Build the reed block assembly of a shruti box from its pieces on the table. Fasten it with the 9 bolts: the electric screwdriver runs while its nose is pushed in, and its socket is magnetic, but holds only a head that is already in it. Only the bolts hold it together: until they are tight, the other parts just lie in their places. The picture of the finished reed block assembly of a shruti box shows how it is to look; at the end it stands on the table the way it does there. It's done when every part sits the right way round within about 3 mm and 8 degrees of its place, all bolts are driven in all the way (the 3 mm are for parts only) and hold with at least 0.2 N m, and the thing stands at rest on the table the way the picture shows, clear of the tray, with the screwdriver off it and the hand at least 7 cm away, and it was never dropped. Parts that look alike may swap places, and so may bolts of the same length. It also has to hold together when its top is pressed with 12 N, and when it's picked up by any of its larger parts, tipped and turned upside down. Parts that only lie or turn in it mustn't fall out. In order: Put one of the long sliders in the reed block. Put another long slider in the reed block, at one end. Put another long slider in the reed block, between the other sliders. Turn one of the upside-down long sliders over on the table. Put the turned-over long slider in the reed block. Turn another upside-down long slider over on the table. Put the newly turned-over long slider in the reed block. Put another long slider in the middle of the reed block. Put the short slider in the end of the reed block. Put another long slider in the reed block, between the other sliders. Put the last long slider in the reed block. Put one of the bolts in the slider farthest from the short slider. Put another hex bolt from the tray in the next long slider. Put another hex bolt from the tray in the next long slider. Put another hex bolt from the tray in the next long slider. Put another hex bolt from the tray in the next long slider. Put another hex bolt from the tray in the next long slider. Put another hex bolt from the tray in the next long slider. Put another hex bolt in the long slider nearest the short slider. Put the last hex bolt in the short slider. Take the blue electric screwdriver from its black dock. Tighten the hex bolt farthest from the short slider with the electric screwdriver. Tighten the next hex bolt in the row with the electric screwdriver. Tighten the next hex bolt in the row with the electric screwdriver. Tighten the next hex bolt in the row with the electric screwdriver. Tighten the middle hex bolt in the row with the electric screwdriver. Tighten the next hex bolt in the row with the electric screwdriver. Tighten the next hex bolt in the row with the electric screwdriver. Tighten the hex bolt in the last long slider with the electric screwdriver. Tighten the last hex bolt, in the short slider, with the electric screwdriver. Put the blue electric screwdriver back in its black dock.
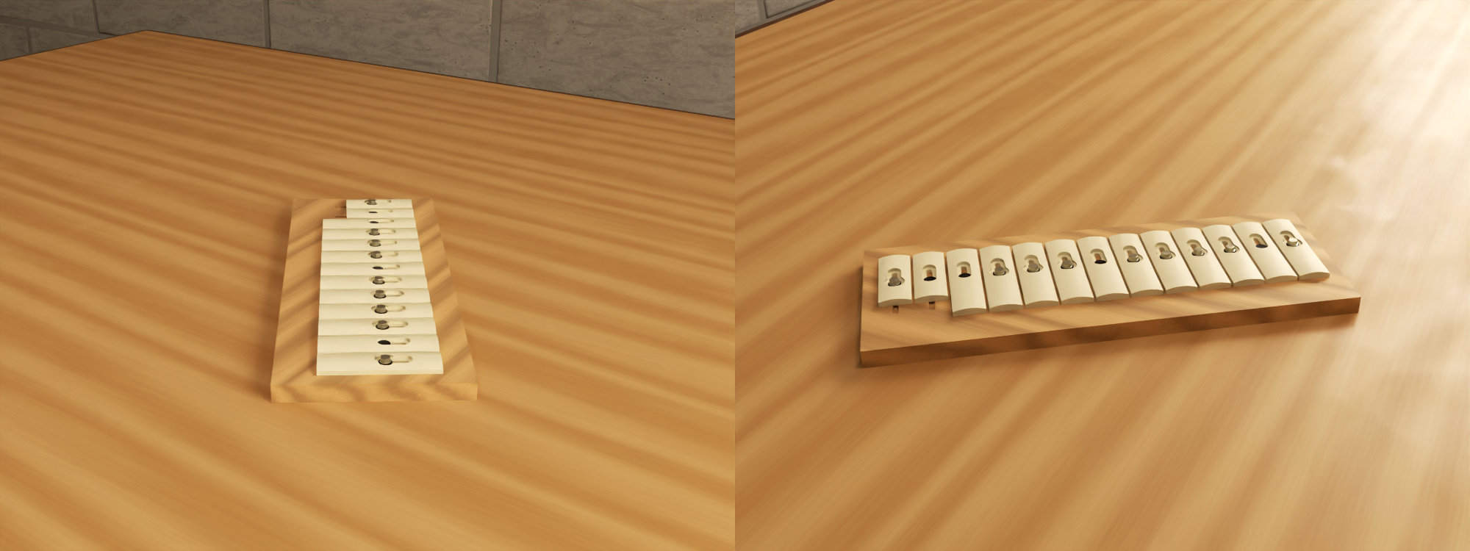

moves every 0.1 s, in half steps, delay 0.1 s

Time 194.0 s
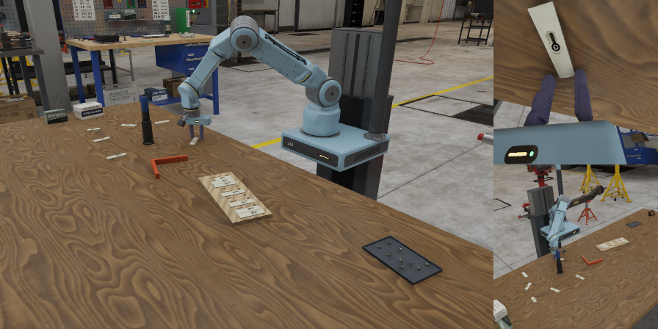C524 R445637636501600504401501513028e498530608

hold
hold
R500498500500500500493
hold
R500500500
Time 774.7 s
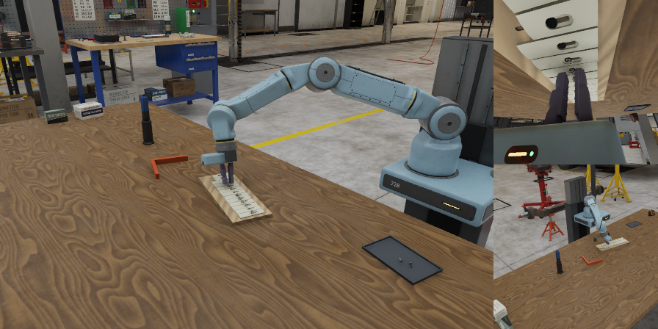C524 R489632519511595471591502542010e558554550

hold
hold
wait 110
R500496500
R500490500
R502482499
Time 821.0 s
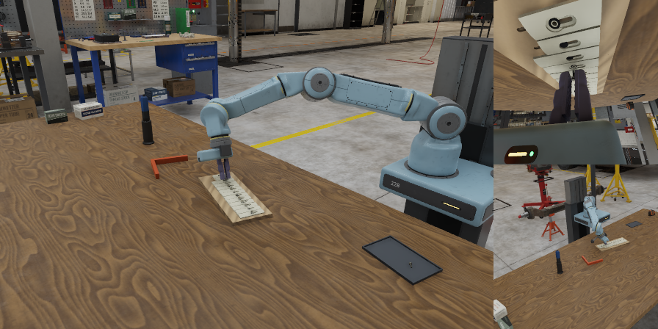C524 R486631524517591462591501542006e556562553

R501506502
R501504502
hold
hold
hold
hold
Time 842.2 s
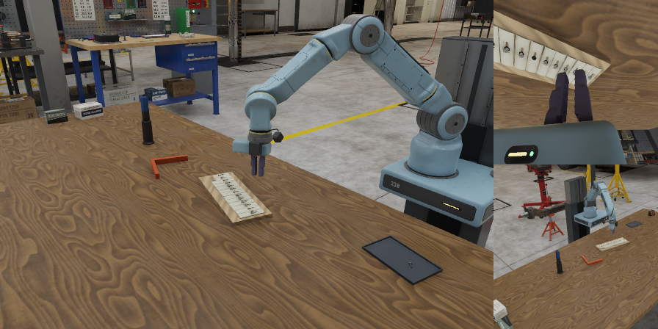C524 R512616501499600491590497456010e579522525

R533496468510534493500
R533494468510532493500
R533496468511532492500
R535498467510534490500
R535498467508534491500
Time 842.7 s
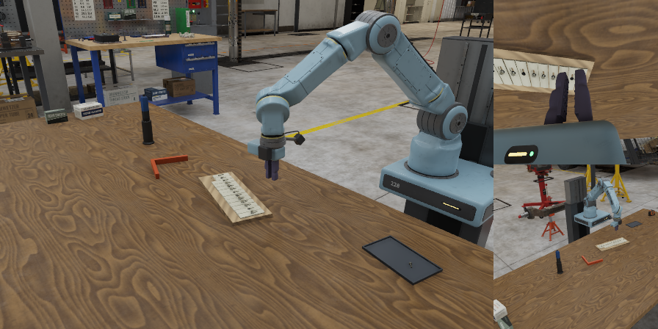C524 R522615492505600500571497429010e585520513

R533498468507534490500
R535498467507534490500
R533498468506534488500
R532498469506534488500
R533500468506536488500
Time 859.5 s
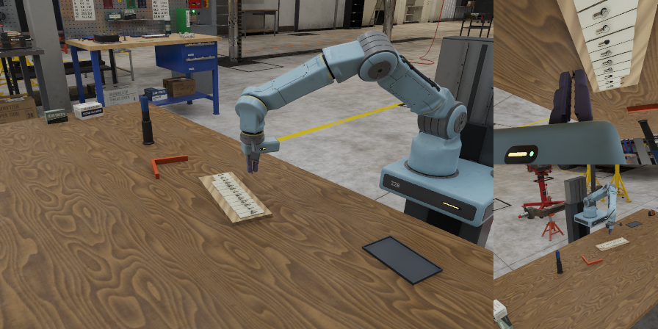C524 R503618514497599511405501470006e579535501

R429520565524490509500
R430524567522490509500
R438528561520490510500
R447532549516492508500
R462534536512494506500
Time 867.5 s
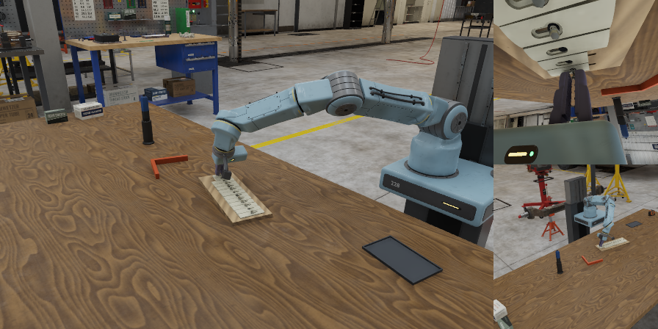C524 R479632537481591537409498458006e565558507

hold
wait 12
R500502500
R500506500
R500508500
hold
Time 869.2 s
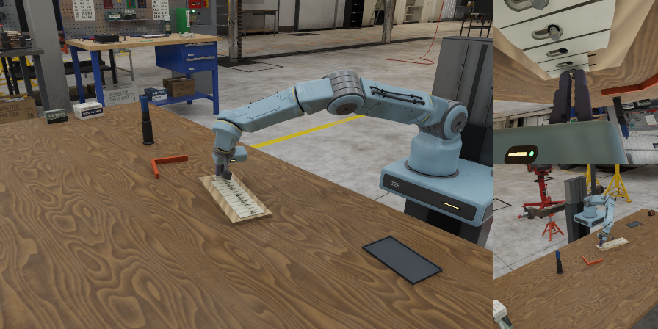C524 R479632537480591537409497458006e565558507

hold
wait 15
R500500500500500500504
hold
hold
hold
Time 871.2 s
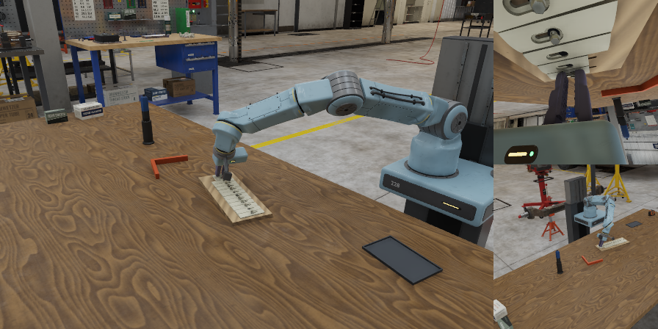C524 R479633537480591537409497458010e565558507

R497498500
R497494500
R500494500
R500496500
hold
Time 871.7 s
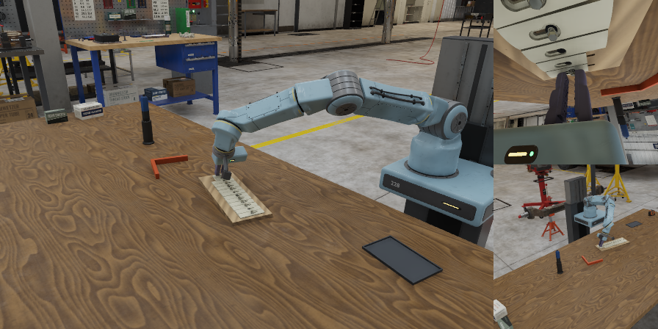C524 R479632537480591537409497458010e565558507

hold
hold
hold
hold
hold
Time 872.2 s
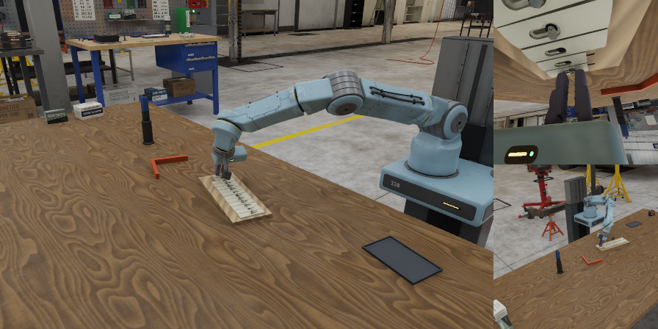C524 R479632537480591537409497458010e565558507

hold
hold
hold
hold
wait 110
R500496500
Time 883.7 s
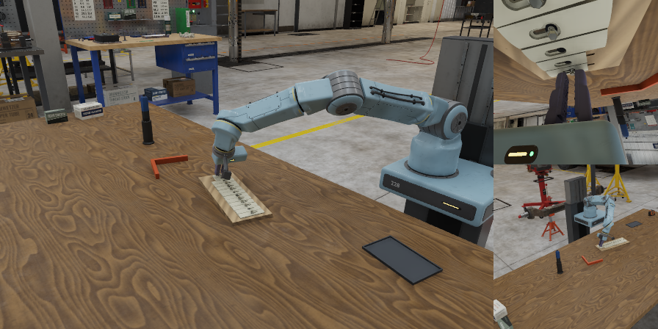C524 R479632537480591537409497458010e565558507

R500486500
R500472500
R502450499
R502432499
R501416502
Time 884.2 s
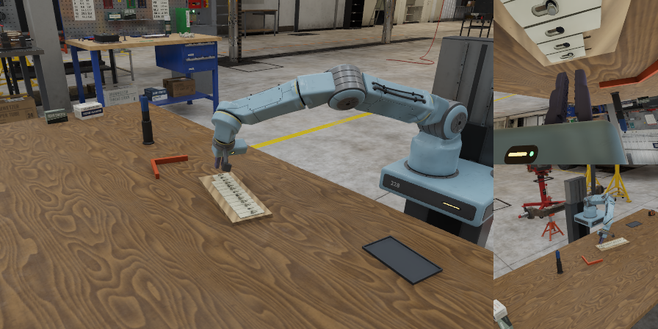C524 R479623537480591537409497458010e566555507

R500408503
R498402501
R499400498
R499402498
R500406500
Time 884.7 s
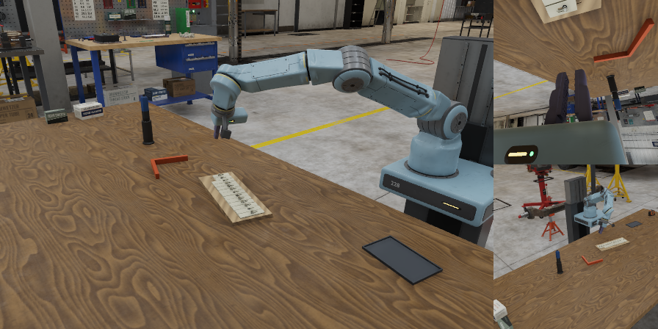C524 R479598537480591537410497458010e570543510

R498416501
R498434501
R500456500
R500470500
R500486500
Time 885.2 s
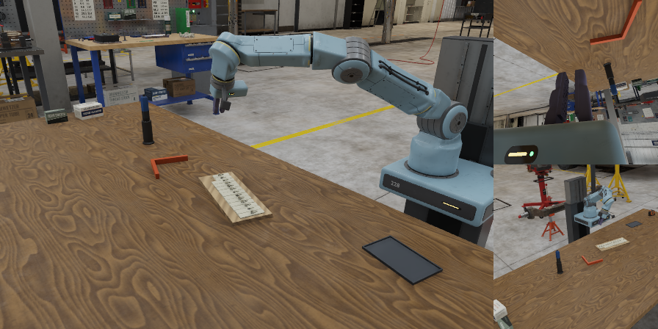C524 R479579537480591536409497458010e570538515

hold
hold
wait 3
B500498500
B500494500
B500487500
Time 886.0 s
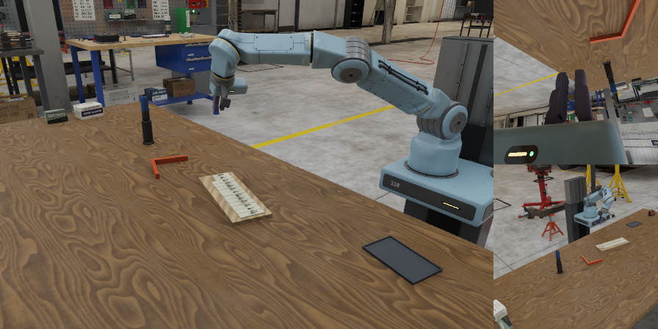C524 R479578537480591537410497457010e570538516

B500479500
B500472500
B500465500
B500460500
B500455500
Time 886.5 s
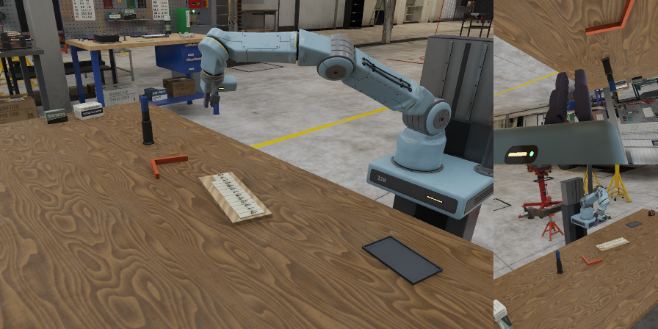C524 R469578548480591537410497458010e562538525

B500449500
B500444500
B500440499
B500438499
B500434500
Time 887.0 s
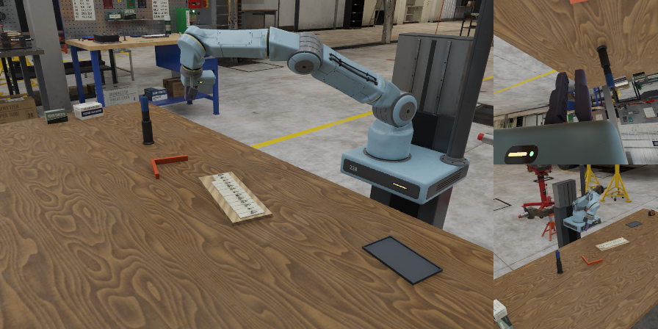C524 R450578571480591537409497458010e544538547

B500432500
B500431500
B501430500
B501431500
B500432500
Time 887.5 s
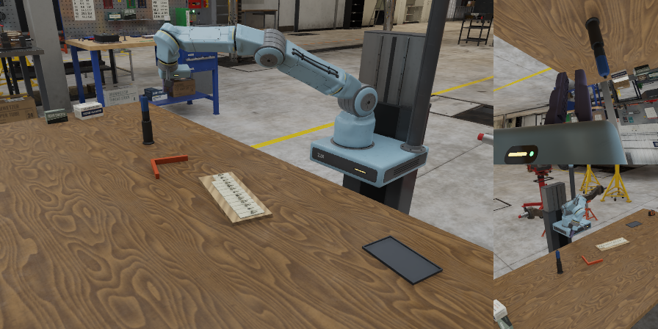C524 R425578600480591537409497458010e519538576

B500434500
B500435500
B500439499
B500443500
B500446500
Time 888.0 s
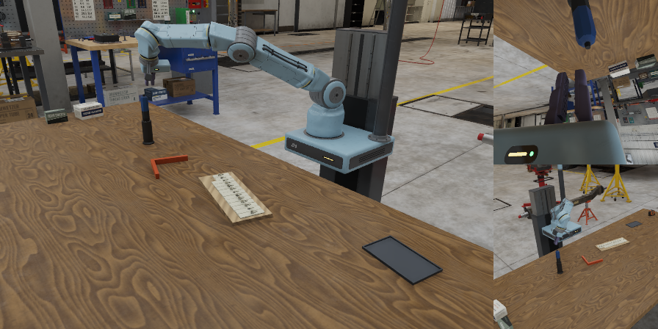C524 R403578627480591537409497458010e496538603

B500451500
B500457500
B500463500
B500469500
B500476500
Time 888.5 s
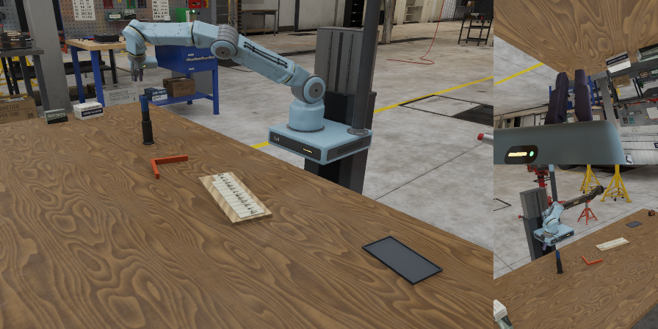C524 R387578646480591537409497458010e480538623

B500482500
B500490500
hold
hold
hold
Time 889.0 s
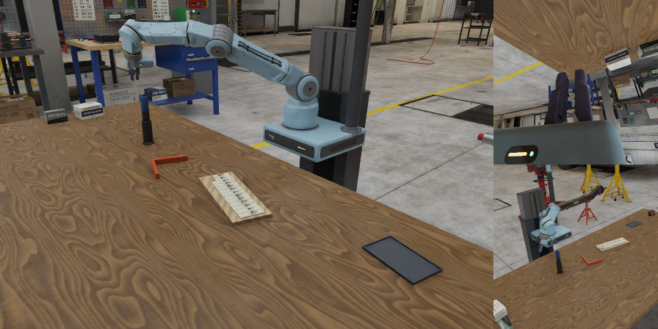C524 R383578651480591537409497458010e474538629

hold
hold
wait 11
R502492496499498498500
R504482489496494498529
R511478477492486496500
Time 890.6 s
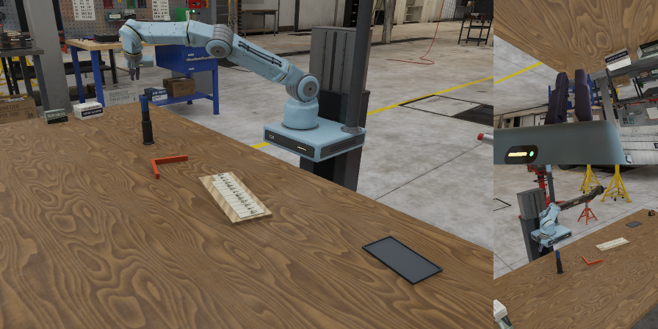C524 R383578650480591536410498457010e475538630

R517482465488480494500
R520486456486476491500
R522490449484474489500
R524498448485472486500
R525500447485470486500
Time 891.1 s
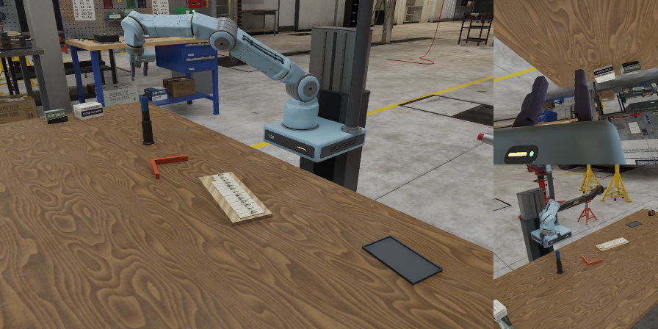C524 R388573641481596522419498441039e479532629

R522506449487470485500
R521510447487472485500
R519518449488472484500
R522522452488472484500
R521530457489476486500
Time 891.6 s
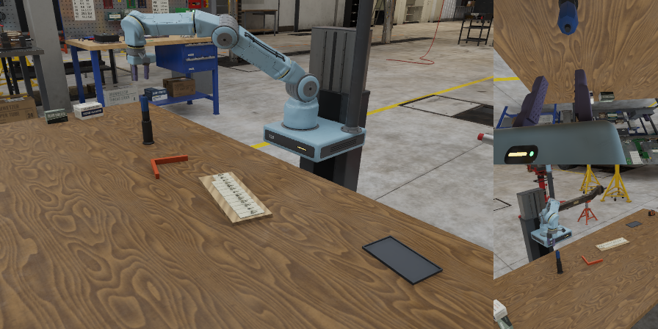C524 R394575626491599506438499422039e480530629

R515536467493482488500
R509534478497488492500
R504528489
R503514498
R500506500
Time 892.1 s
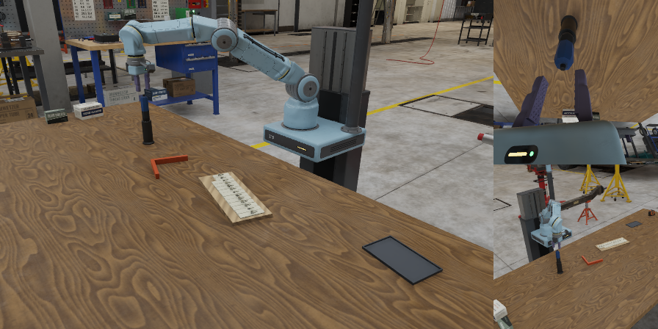C524 R398584619500600500450500413039e479532627

hold
R500500500
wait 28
R500502500
R500514500
R500528500499500498500
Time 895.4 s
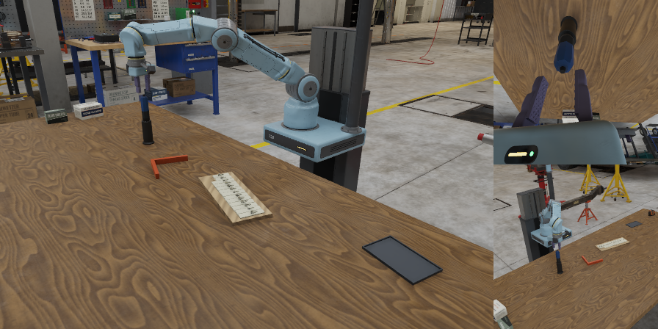C524 R398585619500600500450500413039e479532627

R500540500
R500546503
R500548500
R500546500
R500538500
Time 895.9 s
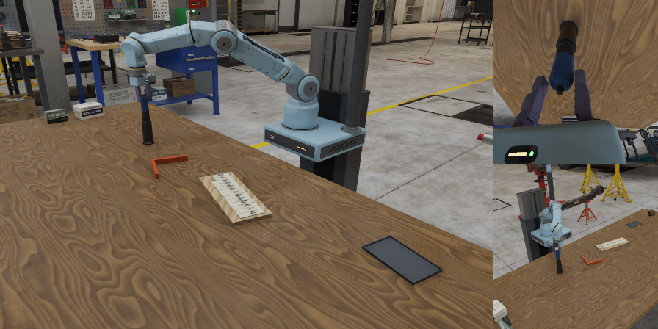C524 R398595619500600499450500413039e478534626

R501528502
R502518503
R502510506
R501504504
R501502502500498500461
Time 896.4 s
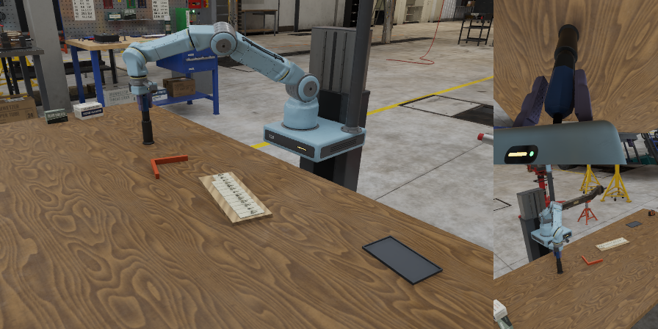C524 R398602619500600499450500413039e478535625

R500500500
hold
hold
hold
hold
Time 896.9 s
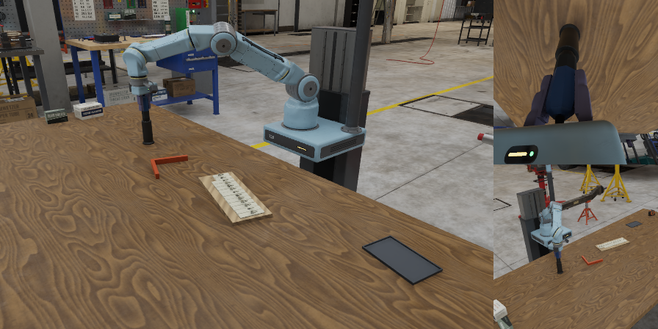C524 R398602620501600500451500413028e478536626

hold
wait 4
Re499492513
hold
hold
hold
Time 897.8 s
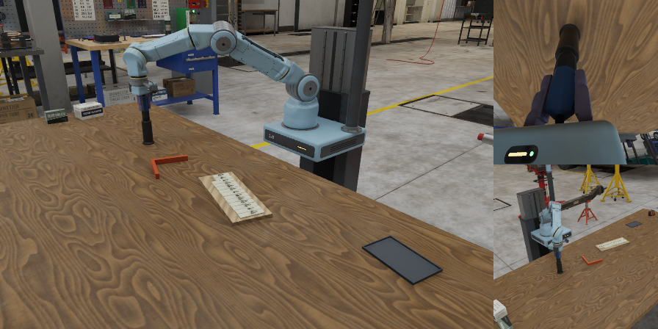C524 R398602620501600500451500413028e477535627

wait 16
R499498498
R499486498
R499472498
R501456502
R501450502
R500446500
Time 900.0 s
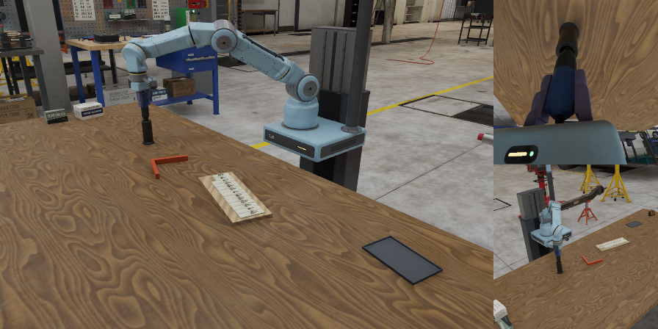C524 R398597619500600499451500413028e478533628

R502446499
R500448500
R500448500
R500452500
R500452500
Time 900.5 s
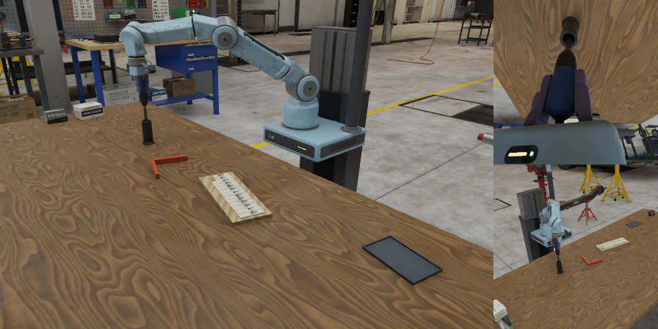C524 R398583619500600499451500413028e479531630

R500460500
R501470502
R501484502
hold
hold
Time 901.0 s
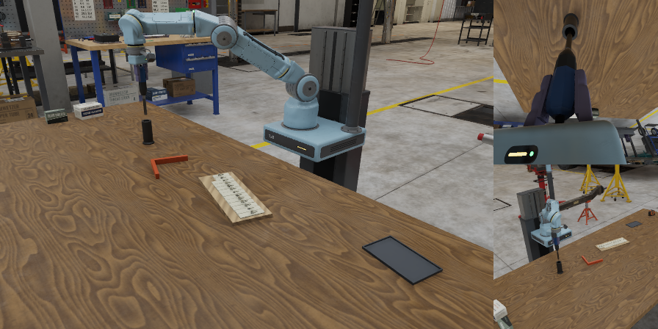C524 R398574620500600499451500413028e479530631

hold
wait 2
B500502500
B500508500
B500517500
B500527500
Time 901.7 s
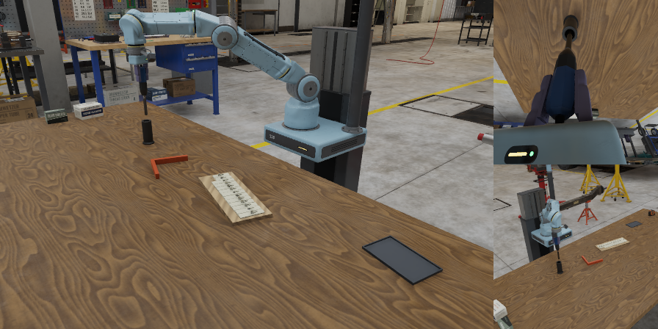C524 R400574618501600499451500413028e479530630

B500536500
B500543500
B500550500
B500556500
B500560499
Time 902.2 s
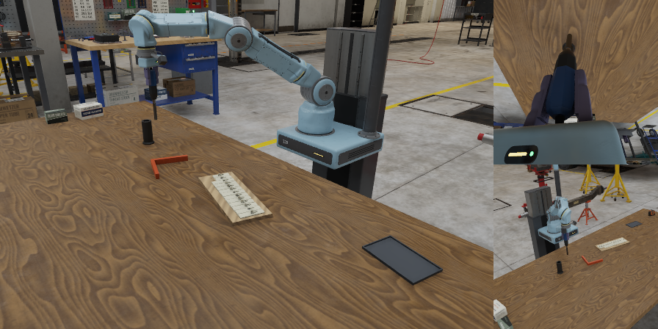C524 R414574600500600499451500413028e492531614

B500563499
B500566500
B499566500
B499567500
B500565500
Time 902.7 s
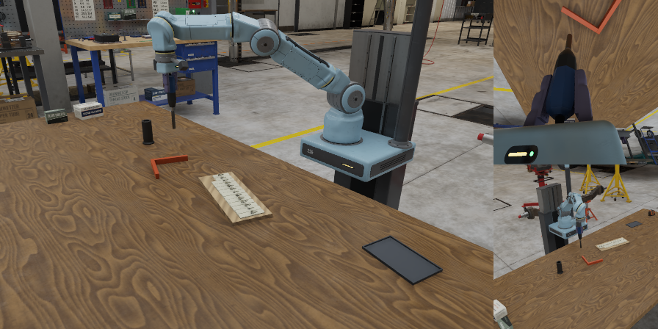C524 R437574574500600499451500413028e515530588

B500561500
B500558499
B500552499
B500546500
B500537500
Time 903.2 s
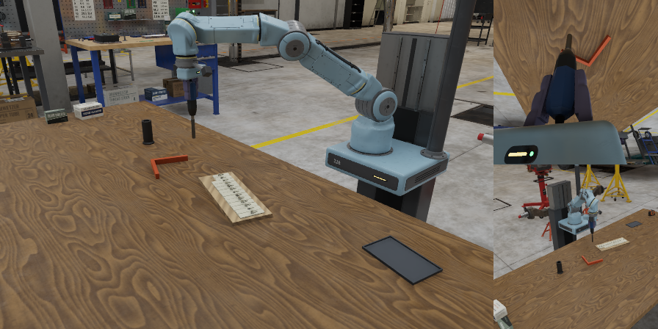C524 R457574550500600499451500413028e536530563

B499530500
B499521500
B501512500
hold
hold
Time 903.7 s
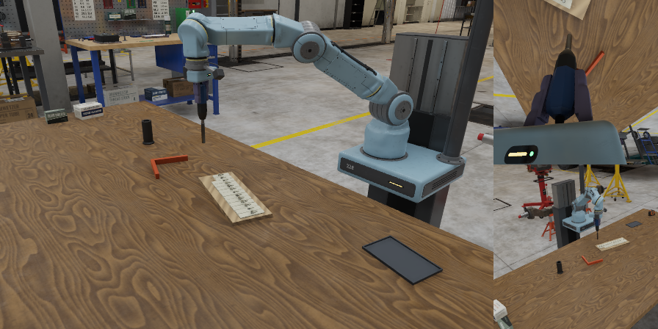C524 R465574540500600499451500413028e545530552

hold
hold
hold
hold
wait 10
R506498491500498500500
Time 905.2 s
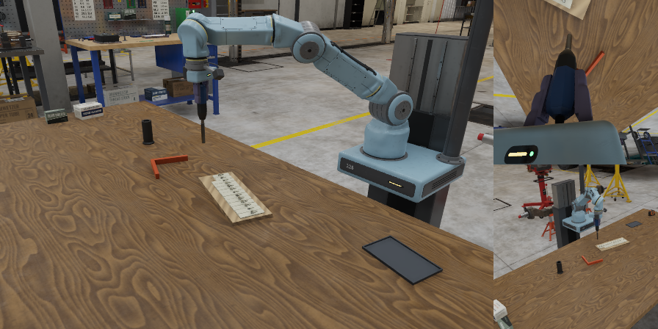C524 R465574540500600499451500413028e545530552

R513500478500496500500
R525500457500492500500
R535500442500490500500
R542502429500488500500
R546504421500486500500
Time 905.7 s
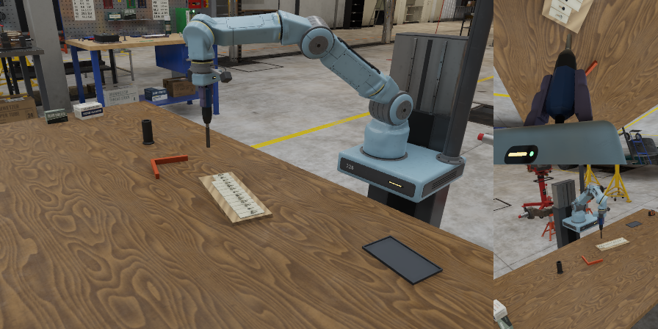C524 R471574530500600499456499410028e550527547

R550506416502484499500
R550506416502484499500
R550508416500484500500
R548508417500484500500
R548512417500484500500
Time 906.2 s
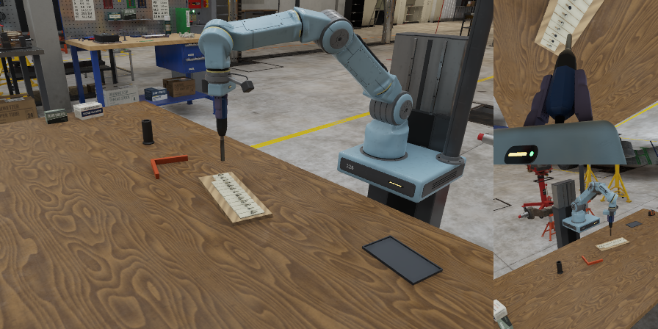C524 R484577508500600499470500405028e560522536

R548518417500486500500
R548524420500486500500
R548530420500484500500
R543536426500486500500
R540540433500488500500
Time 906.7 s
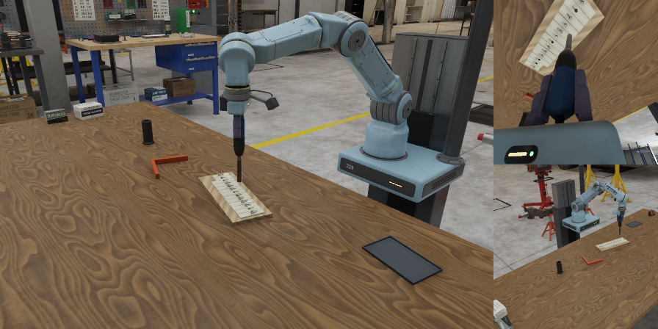C524 R498584485500600500484500401028e567522526

R534544448500490500500
R523548463500494500500
R511538482500496500500
R505526494
R502512499
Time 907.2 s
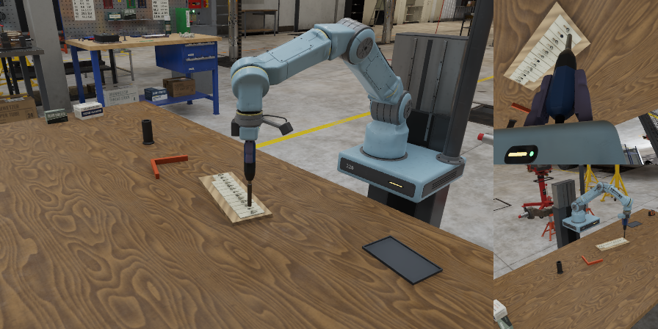C524 R504595475500600500491500400028e570526519

R500504500
hold
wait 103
R503500500
R505504504
R508506504
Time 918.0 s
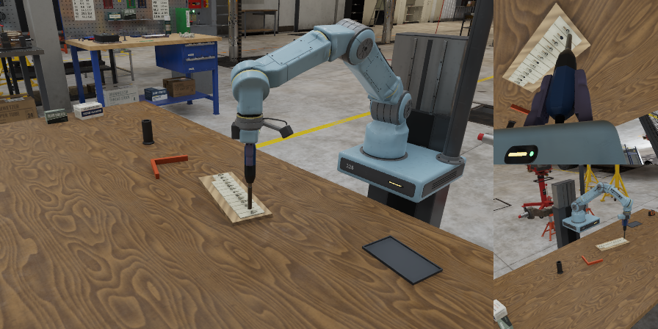C524 R504596475500600500491500400028e570527519

R508506504
R507502502501500502500
hold
hold
hold
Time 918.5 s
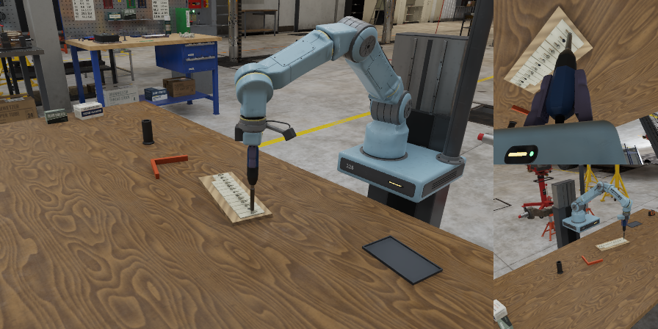C524 R506598476500600500491500400028e572525519

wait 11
R500502500
R500506500
R503506500
R504502499498500501500
hold
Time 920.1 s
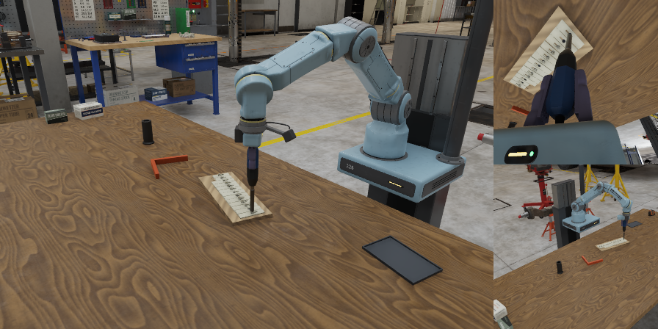C524 R506599476500600500491500400028e572525519

hold
hold
hold
hold
hold
